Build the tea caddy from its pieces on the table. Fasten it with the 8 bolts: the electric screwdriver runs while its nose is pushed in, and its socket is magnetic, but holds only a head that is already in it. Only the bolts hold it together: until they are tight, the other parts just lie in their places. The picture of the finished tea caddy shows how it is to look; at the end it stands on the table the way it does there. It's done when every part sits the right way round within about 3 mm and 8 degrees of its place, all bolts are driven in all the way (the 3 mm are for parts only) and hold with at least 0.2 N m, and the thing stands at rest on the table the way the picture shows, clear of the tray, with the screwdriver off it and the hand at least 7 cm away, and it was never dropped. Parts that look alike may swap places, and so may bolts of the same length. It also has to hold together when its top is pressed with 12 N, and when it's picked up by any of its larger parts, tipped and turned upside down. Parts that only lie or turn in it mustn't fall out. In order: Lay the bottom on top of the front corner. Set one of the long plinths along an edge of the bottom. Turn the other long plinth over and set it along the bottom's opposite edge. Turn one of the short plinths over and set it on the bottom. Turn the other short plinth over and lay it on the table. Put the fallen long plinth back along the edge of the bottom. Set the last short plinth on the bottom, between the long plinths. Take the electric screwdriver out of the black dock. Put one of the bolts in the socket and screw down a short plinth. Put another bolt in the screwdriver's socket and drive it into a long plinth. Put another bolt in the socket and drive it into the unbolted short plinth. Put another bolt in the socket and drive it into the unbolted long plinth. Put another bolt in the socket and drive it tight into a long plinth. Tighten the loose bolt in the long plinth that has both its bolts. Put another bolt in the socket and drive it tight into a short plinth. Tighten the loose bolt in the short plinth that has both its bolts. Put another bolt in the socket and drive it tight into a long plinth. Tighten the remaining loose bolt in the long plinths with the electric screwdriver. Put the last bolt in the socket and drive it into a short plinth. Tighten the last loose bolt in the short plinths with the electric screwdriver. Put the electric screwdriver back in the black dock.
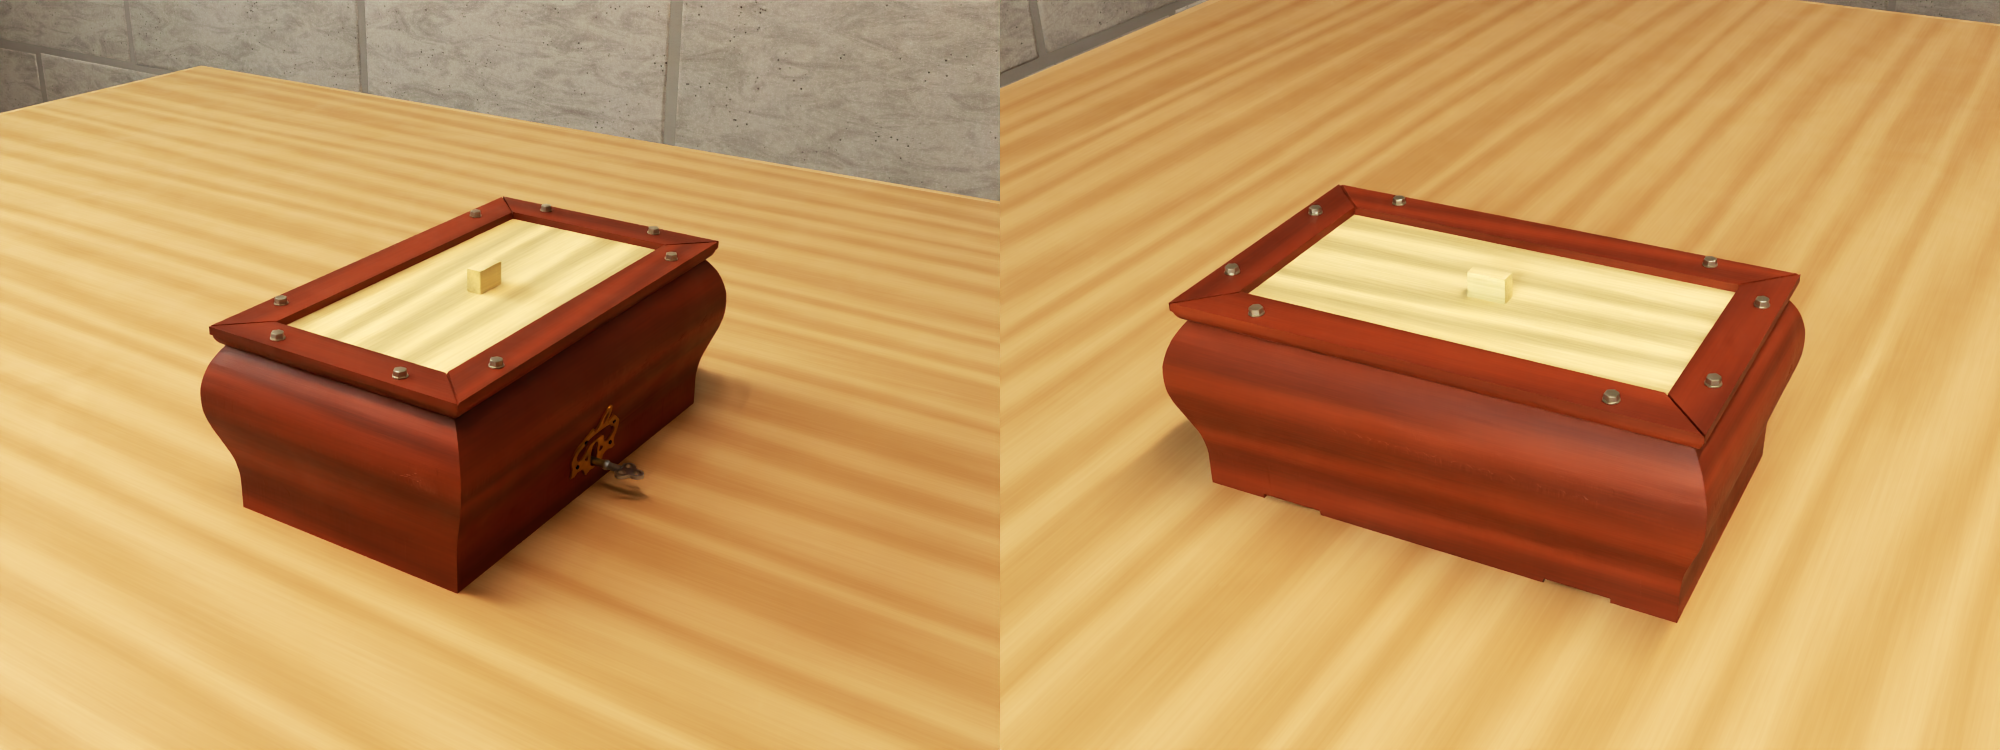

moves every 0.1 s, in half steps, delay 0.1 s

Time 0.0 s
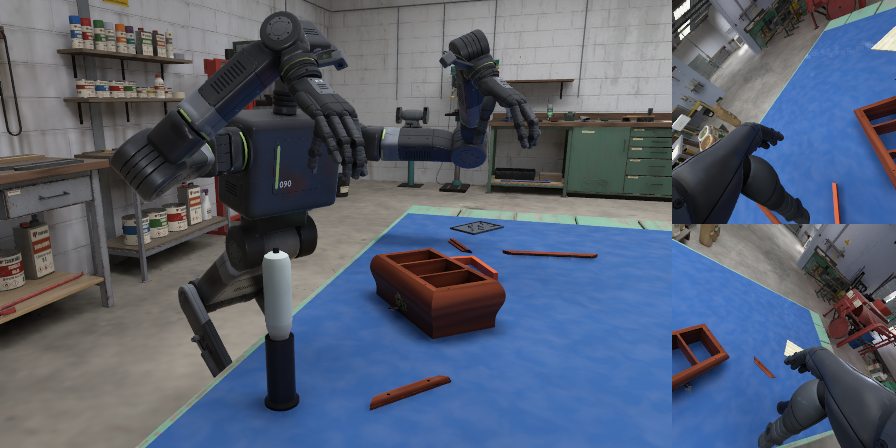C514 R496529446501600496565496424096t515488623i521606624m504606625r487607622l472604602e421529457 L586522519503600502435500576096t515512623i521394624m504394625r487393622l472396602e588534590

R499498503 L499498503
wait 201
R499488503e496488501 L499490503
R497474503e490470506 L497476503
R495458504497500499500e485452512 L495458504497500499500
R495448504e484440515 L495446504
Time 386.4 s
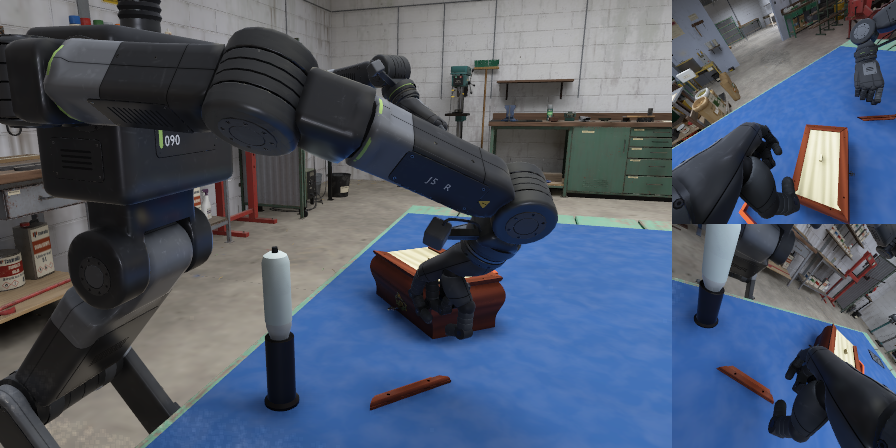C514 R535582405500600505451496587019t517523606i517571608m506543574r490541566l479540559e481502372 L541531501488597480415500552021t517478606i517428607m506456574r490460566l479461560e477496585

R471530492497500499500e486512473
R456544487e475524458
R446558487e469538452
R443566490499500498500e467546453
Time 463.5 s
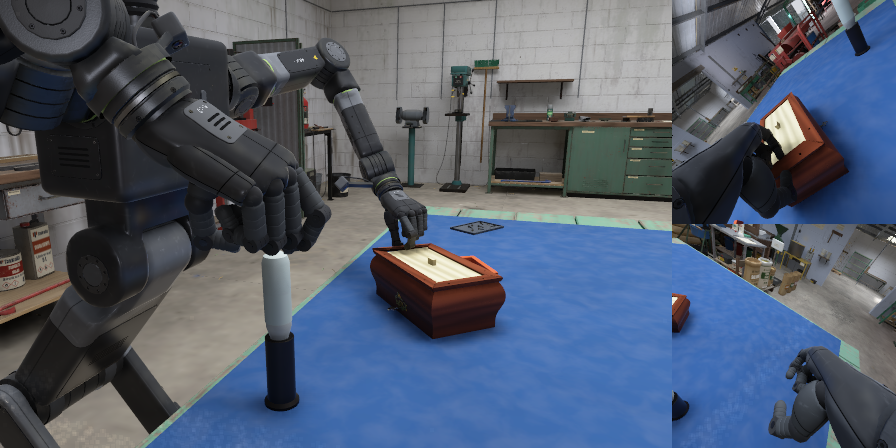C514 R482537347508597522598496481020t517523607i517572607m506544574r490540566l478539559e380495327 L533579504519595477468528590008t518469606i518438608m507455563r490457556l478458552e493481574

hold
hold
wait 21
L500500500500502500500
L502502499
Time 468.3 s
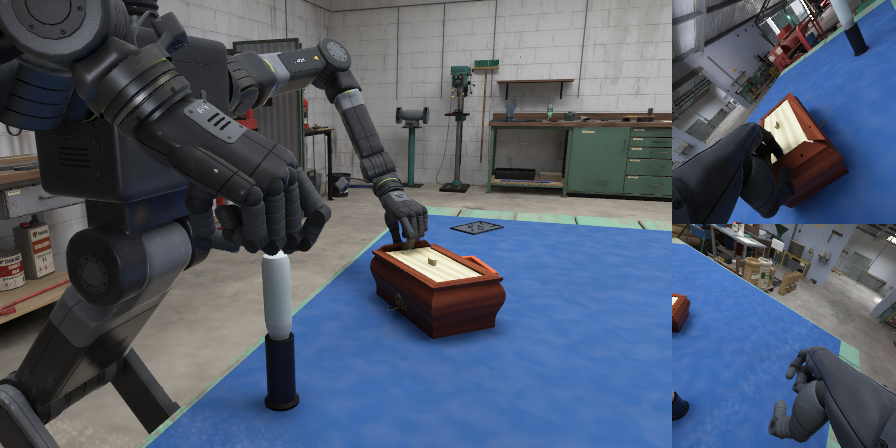C514 R482537347508597522598496481020t517523607i517572607m506544574r490540566l478539559e380495327 L533580504519595477468528591000t518465606i519445607m507455563r490457556l478458552e494482574

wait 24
L500500500500498500500
hold
hold
L500500500i500503500
hold
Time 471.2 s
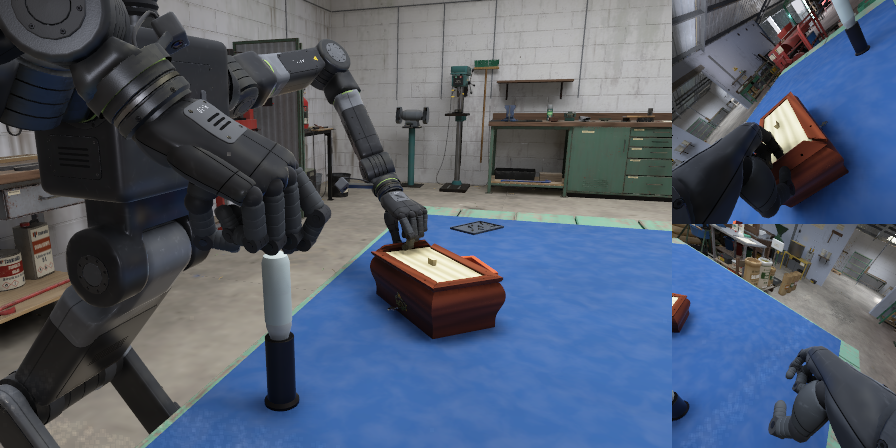C514 R482537347508597522598496481020t517523607i517572607m506544574r490540566l478539559e380495327 L533580504519595477468528590000t518464605i519446606m507455563r490457556l478458552e493482574

hold
Lt500497500i501503499
hold
hold
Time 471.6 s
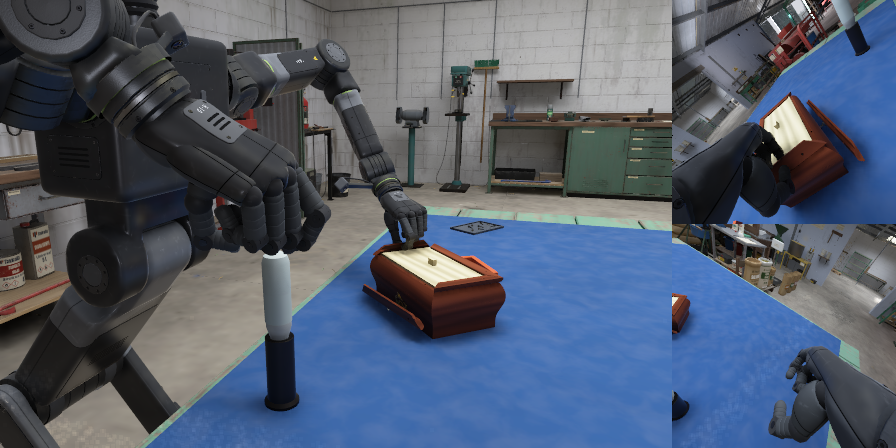C514 R482537347508597522598496481020t517523607i517572607m506544574r490540566l478539559e380495327 L533580504519595477468528590000t518463605i519447607m507455563r490457556l478458552e493482574

Lt500497499i500503498
hold
hold
hold
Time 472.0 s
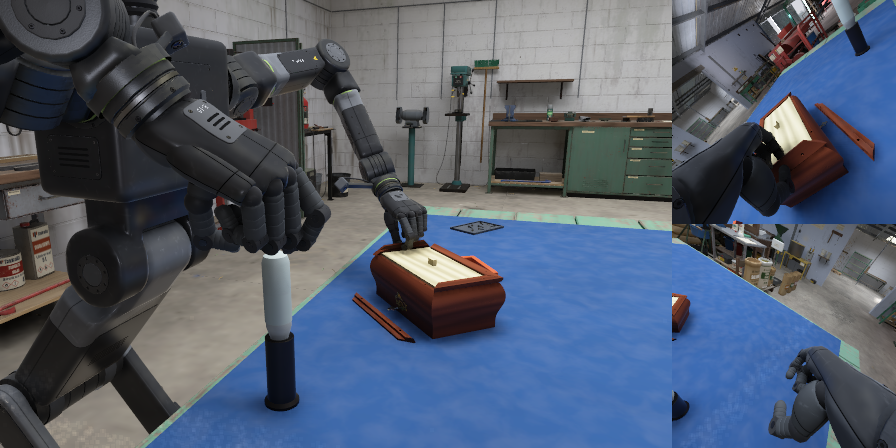C514 R482537347509597522598496481020t517523607i517572607m506544574r490540566l478539559e380495327 L533580504519595477468528590000t518462605i519447607m507455563r490457556l478458552e493482574

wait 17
Li501503499
hold
hold
hold
hold
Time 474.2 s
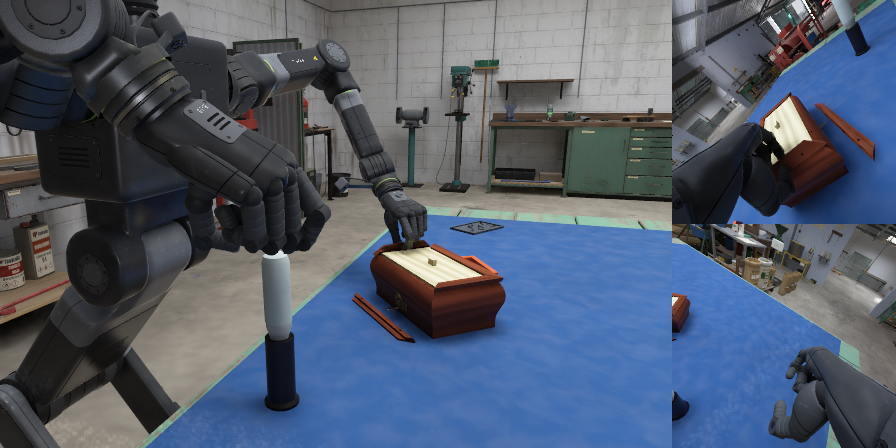C514 R482537347508597522598496481020t517523607i517572607m506544574r490540566l478539559e380495327 L533580504519595477468528590000t518462605i520447607m507455563r490457556l478458552e493482574

hold
hold
hold
hold
hold
hold
hold
hold
hold
hold
hold
hold
hold
hold
hold
hold
hold
hold
hold
hold
hold
hold
hold
hold
hold
hold
hold
hold
hold
hold
hold
hold
hold
hold
hold
hold
hold
hold
hold
hold
hold
hold
hold
hold
hold
hold
hold
hold
hold
hold
Lt501497499i500503499
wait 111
L501500502
L501498502
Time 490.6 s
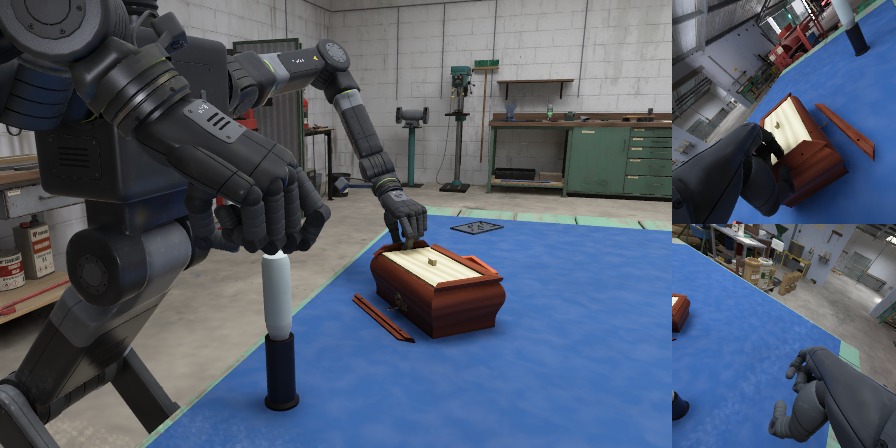C514 R481537347509597522598496481020t517523607i517572607m506544574r490540566l478539559e380495327 L533580504519595477468528590000t518462605i519447608m507455563r490457556l478458552e493482574

L501494502
L501488502
L500482504t500496498i500504498
L498482507
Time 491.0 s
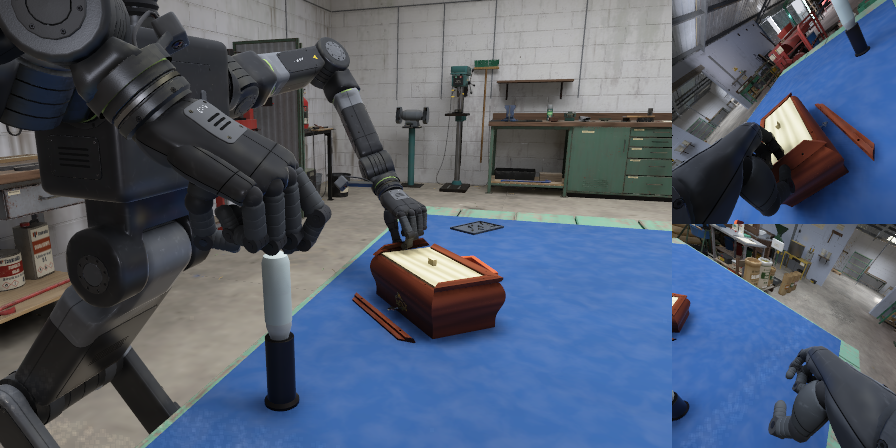C514 R482537347508597522598496481020t517523607i517572607m506544574r490540566l478539559e380495327 L533578505519595477468528590000t519462606i519447608m507455563r490457556l478458552e492480574

L496482512
L494480517
L493478522503500501500
L493482526
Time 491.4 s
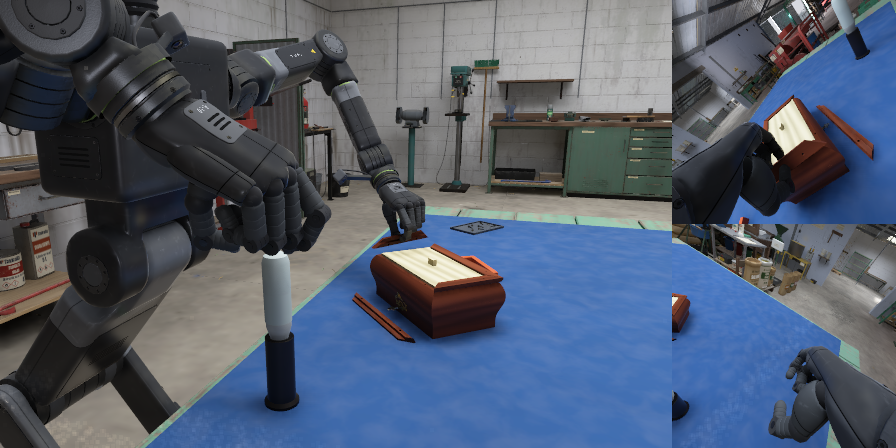C514 R482537347508597522598496481020t517523607i517572607m506544574r490540566l478539559e380495327 L532574508519595477468528590000t519462606i519447608m507455563r490457556l478458552e491474574

L491488531508500503500
L490498540515500505500
L488502547520502507500
L487504550522502507500
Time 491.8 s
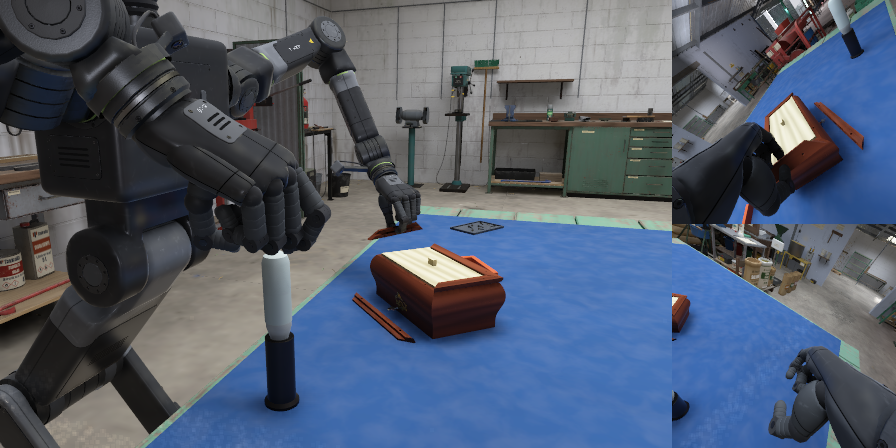C514 R482537347508597522598496481020t517523607i517572607m506544574r490540566l478539559e380495327 L530573515517597484467521592000t519462606i519447608m507455563r490457556l478458552e491466570

L487504550523502508500
L486508553523502508500
L488510554523502508500
L488512554523502508500
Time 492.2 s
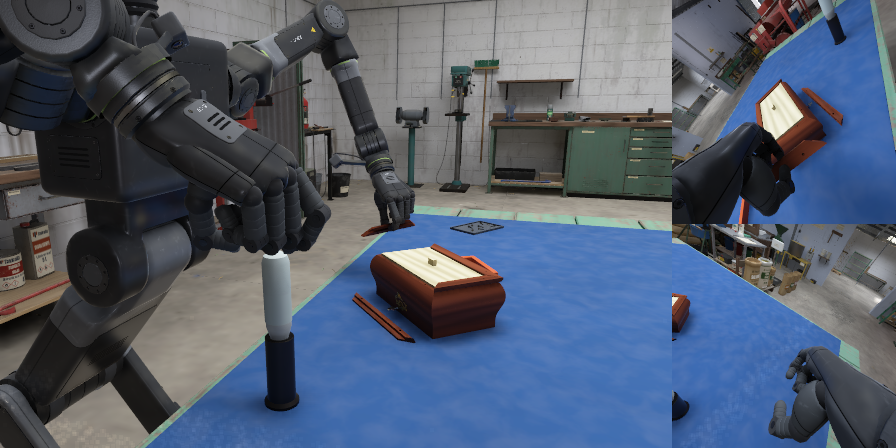C514 R482537347508597522598496481020t517523607i517572607m506544574r490540566l478539559e380495327 L527574526511599499468505595000t519462606i519447608m507455563r490457556l478458552e493459564

L490516547520502507500
L492524535515500505500
L493536522510500503500
L496548512
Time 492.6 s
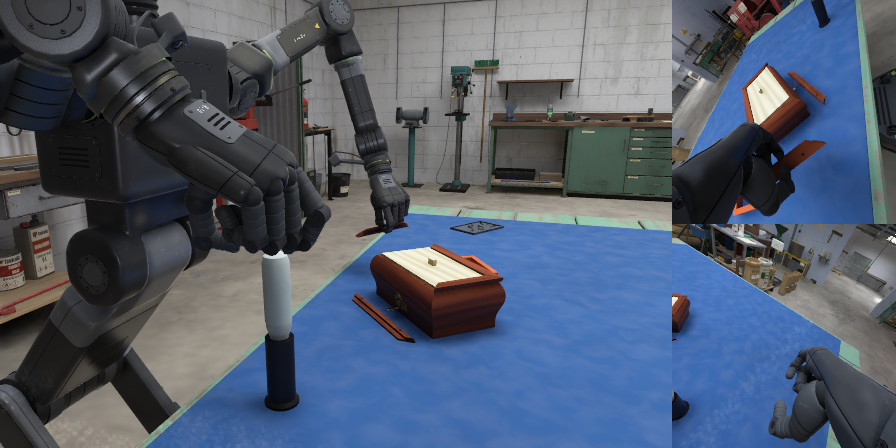C514 R482537347508597522598496481020t517523607i517572607m506544574r490540566l478539559e380495327 L525578534507599511468492594000t519462606i519447608m507455563r490457556l478458552e496460562

L500556504e512552521
L501554502
L500552500
L499550498
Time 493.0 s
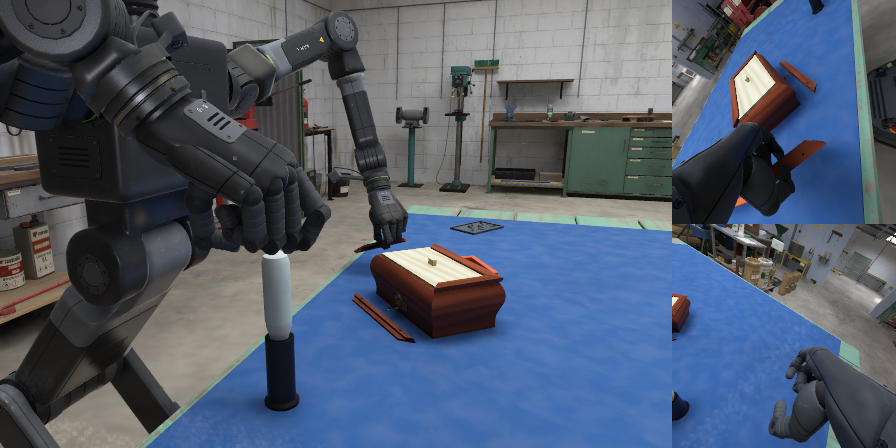C514 R482537347508597522598496481020t517523607i517572607m506544574r490540566l478539559e380495327 L524589535507599512469491594000t519462606i519447608m507455563r490457556l478458552e498471566

L499542498
L500530500
L502518499
hold
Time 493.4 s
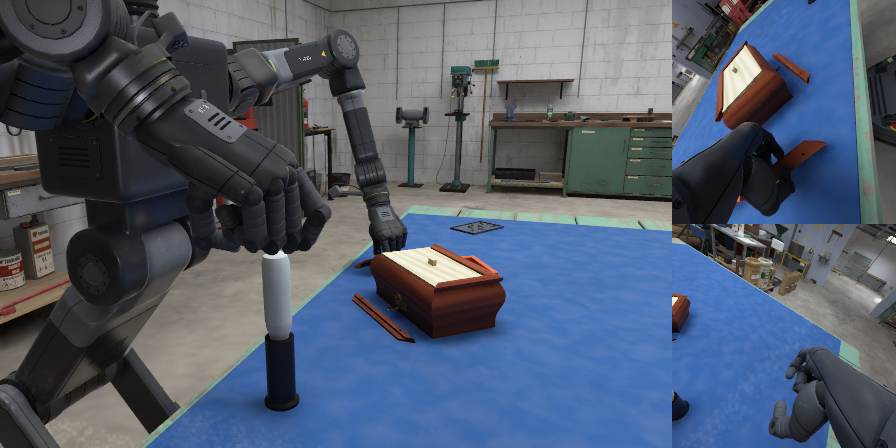C514 R482537347508597522598496481020t517523607i517572607m506544574r490540566l478539559e380495327 L524597536507599512469491594000t518462606i519447608m507455563r490457556l478458552e498478569

L502500499
Li501504498
hold
hold
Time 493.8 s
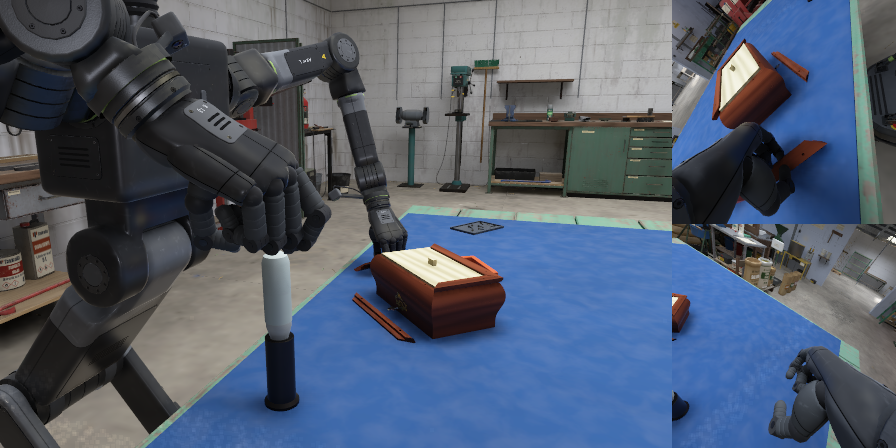C514 R482537347508597522598496481020t517523607i517572607m506544574r490540566l478539559e380495327 L524598535507599512469491594000t518462606i519447608m507455563r490457556l478458552e498478569

hold
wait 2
L501500497
L501504497
L501506497
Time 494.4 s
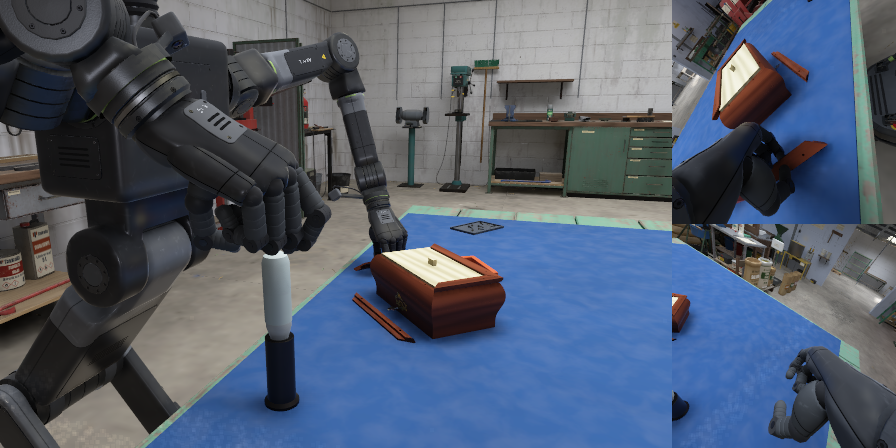C514 R482537347508597522598496481020t517523607i517572607m506544574r490540566l478539559e380495327 L524598535507599512469491595000t519462606i519447608m507455563r490457556l478458552e498479569

L502508499
L504506499
L502508499
L499508498
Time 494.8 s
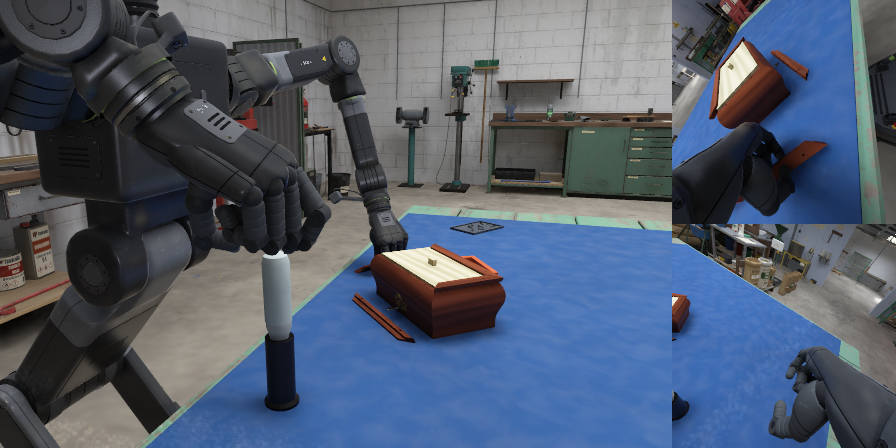C514 R482537347508597522598496481020t517523607i517572607m506544574r490540566l478539559e380495327 L525600535507599512469491594000t519462606i519447608m507455563r490457556l478458552e499480569

L500508500
L500508500
L500508500
L502508499
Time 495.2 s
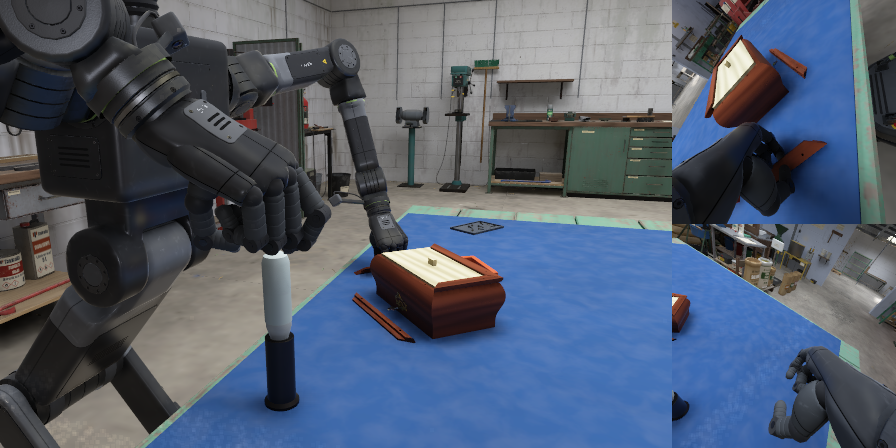C514 R482537347508597522598496481020t517523607i517572607m506544574r490540566l478539559e380495327 L525602535507599512469491594000t518462606i519447608m507455563r490457556l478458552e499482570

L500498500
L500498500
hold
hold
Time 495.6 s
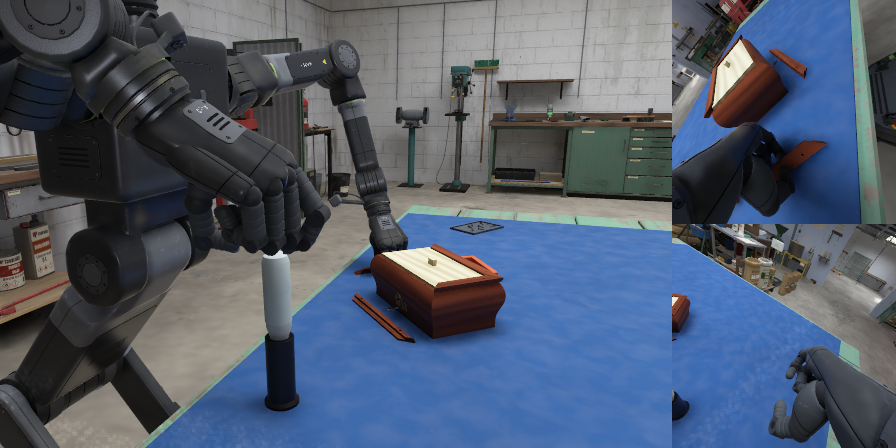C514 R482537347508597522598496481020t517523607i517572607m506544574r490540566l478539559e380495327 L525602535507599512469491595000t518463605i519447608m507455563r490457556l478458552e499482570

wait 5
Lt500497499i500502499
Lt500499500i500501500
Lt500501500i500499500
Lt500502500i500498500
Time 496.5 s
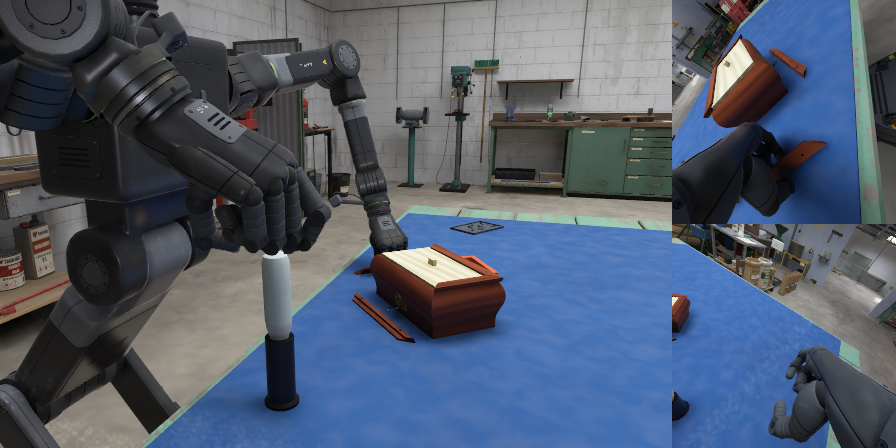C514 R482537347508597522598496481020t517523607i517572607m506544574r490540566l478539559e380495327 L525602535507599512469491594000t518463606i519447608m507455563r490457556l478458552e499482570

Lt500503500i500497500
Lt500503500i500497500
Lt500503501
Lt500502500
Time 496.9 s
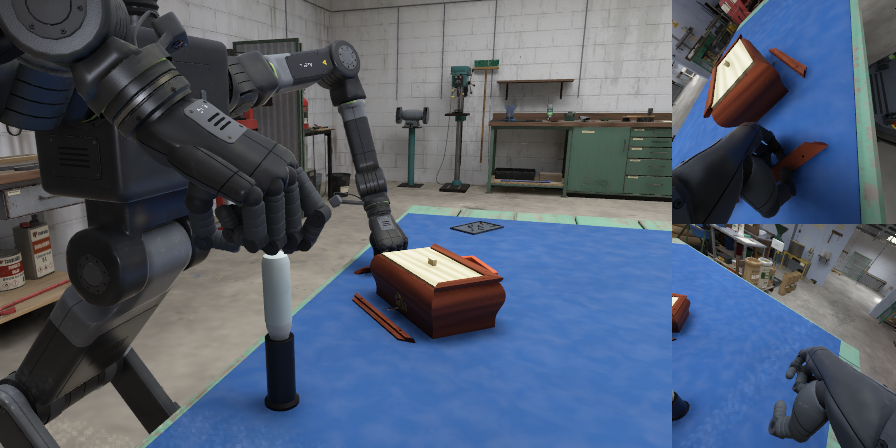C514 R482537347508597522598496481020t517523607i517572607m506544574r490540566l478539559e380495327 L525602535507599512469491594002t518466606i519444608m507455563r490457556l478458552e499482570

Lt500505500i499496500m500500501r500500501l500500501
Lt500506501i499494500m500501505r500502505l500502504
Lt499505501m500502507r500503506l500502505
Lt499503501m500501507r500502507l500502505
